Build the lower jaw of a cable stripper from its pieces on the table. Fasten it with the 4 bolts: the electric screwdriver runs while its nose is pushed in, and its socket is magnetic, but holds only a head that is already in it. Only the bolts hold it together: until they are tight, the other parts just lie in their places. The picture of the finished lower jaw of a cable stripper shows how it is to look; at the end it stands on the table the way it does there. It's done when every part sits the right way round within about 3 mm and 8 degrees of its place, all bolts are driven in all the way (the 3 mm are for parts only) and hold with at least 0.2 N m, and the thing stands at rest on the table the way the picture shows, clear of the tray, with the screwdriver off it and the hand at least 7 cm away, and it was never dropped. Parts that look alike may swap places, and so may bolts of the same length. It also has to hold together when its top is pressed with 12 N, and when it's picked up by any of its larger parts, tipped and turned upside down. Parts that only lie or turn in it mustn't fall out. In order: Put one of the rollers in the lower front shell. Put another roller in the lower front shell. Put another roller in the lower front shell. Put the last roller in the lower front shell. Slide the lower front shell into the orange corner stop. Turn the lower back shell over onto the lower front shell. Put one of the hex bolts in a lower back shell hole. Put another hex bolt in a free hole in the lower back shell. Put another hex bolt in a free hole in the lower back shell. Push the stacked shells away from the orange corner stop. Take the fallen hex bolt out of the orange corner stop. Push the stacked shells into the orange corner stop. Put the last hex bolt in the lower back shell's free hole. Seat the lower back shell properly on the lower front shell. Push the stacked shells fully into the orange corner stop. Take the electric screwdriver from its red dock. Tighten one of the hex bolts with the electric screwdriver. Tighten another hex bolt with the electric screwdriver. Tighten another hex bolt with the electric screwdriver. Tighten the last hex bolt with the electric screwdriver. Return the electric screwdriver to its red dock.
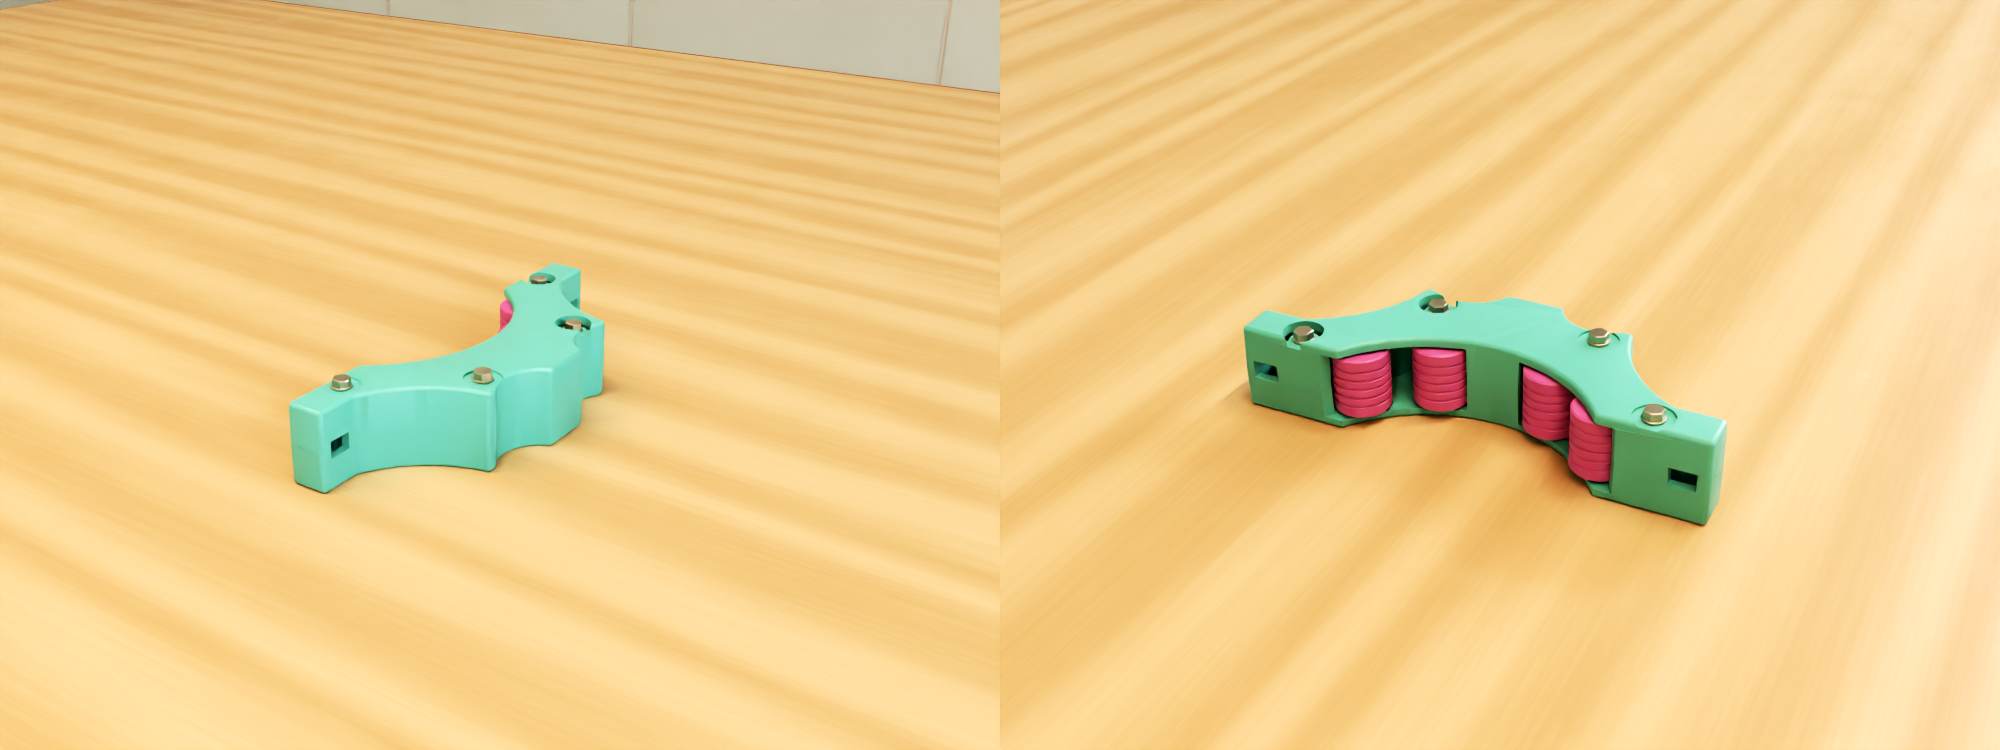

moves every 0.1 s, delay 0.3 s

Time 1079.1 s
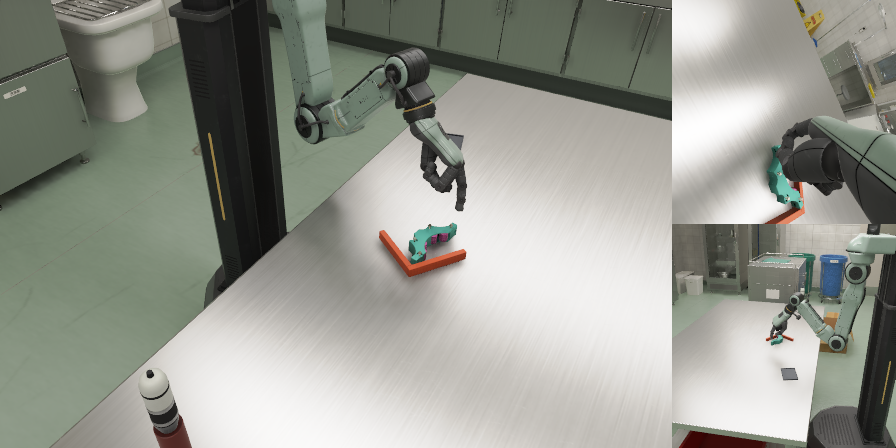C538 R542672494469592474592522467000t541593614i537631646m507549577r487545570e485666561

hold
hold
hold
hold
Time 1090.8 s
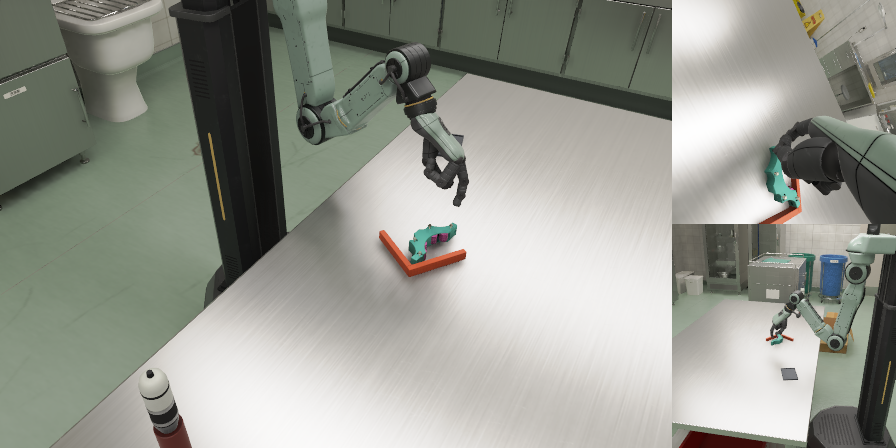C538 R542671494469592475592522467000t557597614i533613643m509551594r487546581e486666561

R500499500t501506493r499524511
Rm501509502r500511503
Rt499500501r500505501
hold
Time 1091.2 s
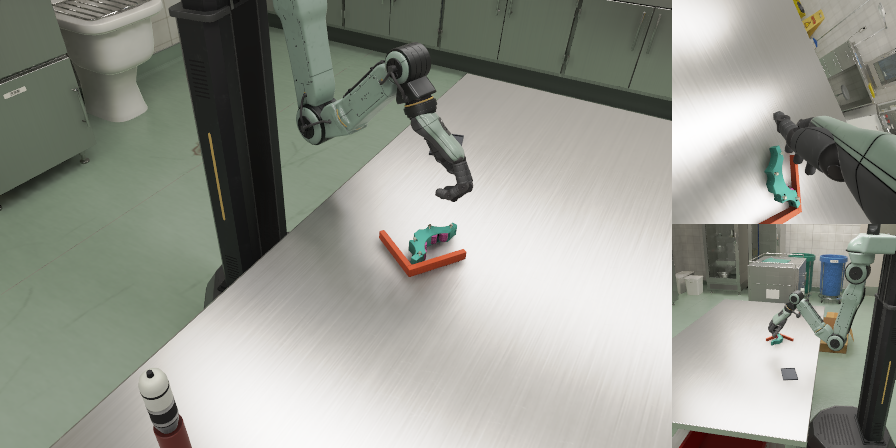C538 R542671494469592475592522467000t580614595i530597626m506597633r482590626e486666560

R500500499r500501500
R501499494501502499500t501500500
R502497487503504499500
R502494475505506498500
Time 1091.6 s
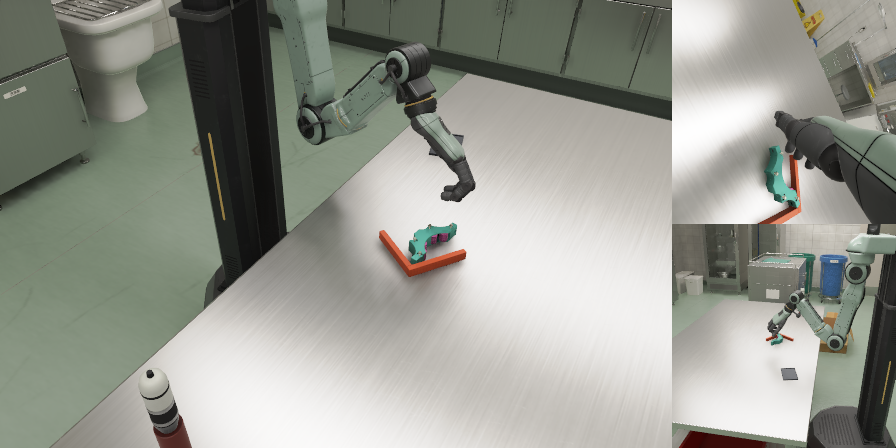C538 R542671493469592475592522467000t579614596i530597626m506602633r482594627e486666560

R502491465506509496500
R500488457507511495500
R498487453509512494500
R496486451509513493500
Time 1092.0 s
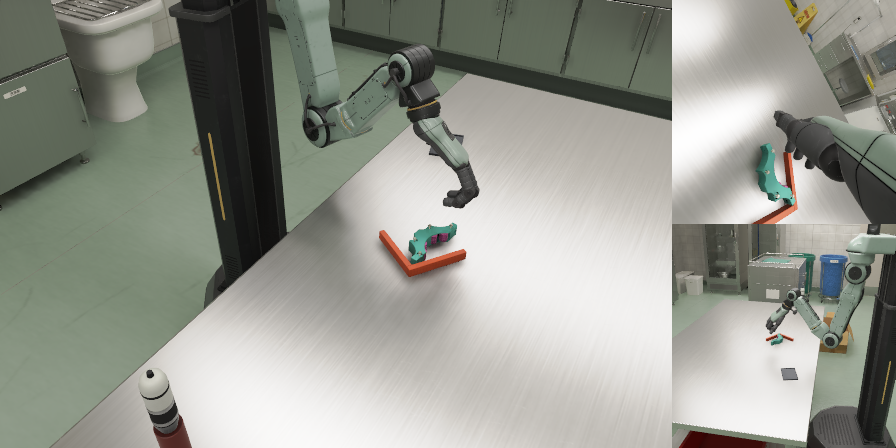C538 R543668483470594484589521460000t580614596i530597626m506602633r483594627e491663551

R493486451508514493500
R489486453507513493500
R486486455507513492500
R483487456507513491500
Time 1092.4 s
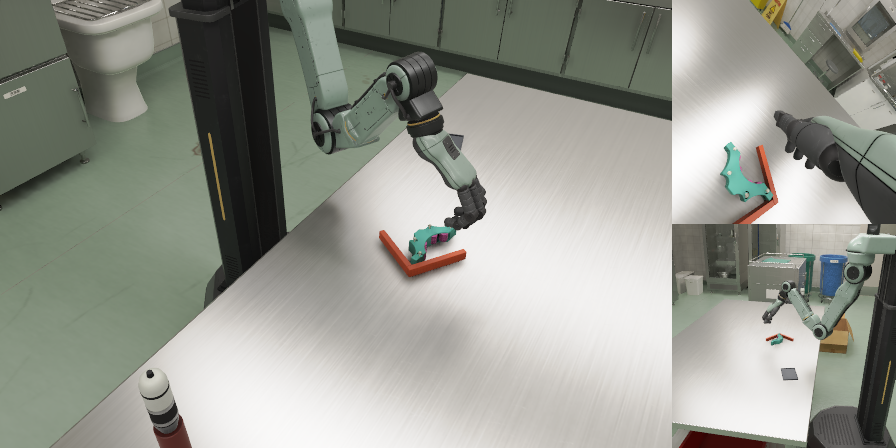C538 R542663465477597501583520448000t580614596i530597626m506602633r483594627e495658536

R481488459506513491500
R478488463506513491500
R475488467506514491500
R471488471505514491500
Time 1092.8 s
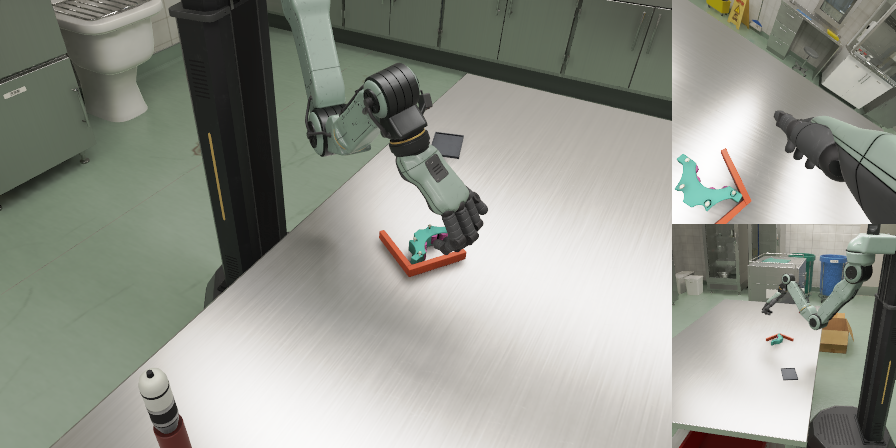C538 R536657444492598518572518433000t580614596i530597626m506602633r483594627e493647516

R468489474505513491500
R466489477505513490500
R465488480504513490500
R463487484504513490500
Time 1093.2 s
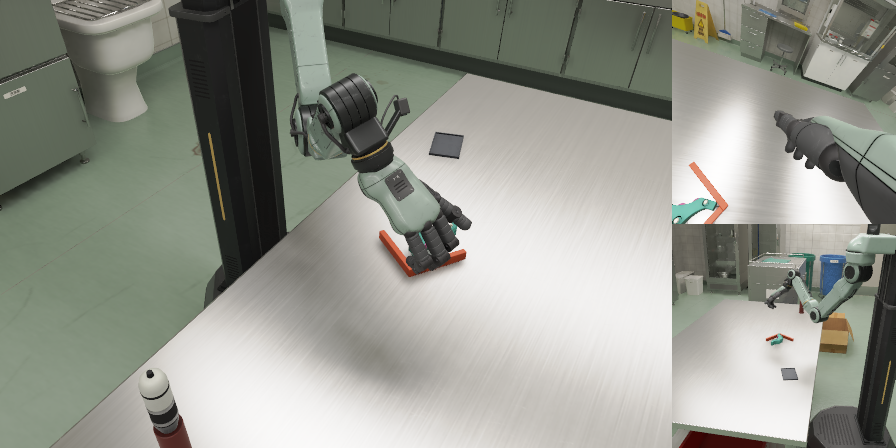C538 R524652431510596528559516421000t580614596i530597626m506602633r483594627e484642506

R462487488504513489500
R461488491504513489500
R460489493503513490500
R463490496502511491500
